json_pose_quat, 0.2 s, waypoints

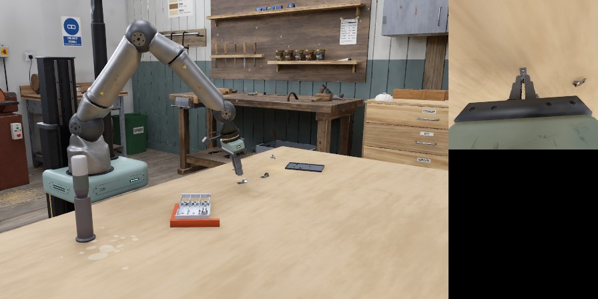R 466 325 45, 12 21 -97, -87 50 0, 6. Base. Camera 1280 -787 430, -61 77 -22, 78 62 0
{"arm": {"position": [0.466, 0.325, 0.045], "rotation": [0.108, -0.498, 0.858, 0.061], "gripper": 0.006}, "base": [0.000, 0.000, 0.000]}

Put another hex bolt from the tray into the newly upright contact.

{"arm": {"position": [0.467, 0.326, 0.037], "rotation": [0.106, -0.499, 0.858, 0.060], "gripper": 0.004}}
